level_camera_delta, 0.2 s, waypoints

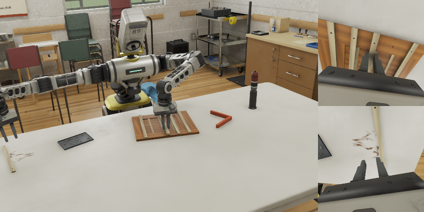R -701 647 1230, 9 100 4, -83 10 -55, 30. L -1 703 1380, 0 100 -1, -99 0 -17, 13. Base. Camera 734, -2 39 92, 100 5 0

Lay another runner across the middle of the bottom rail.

R470521486496501510500 L500500500500500500487 B500500500
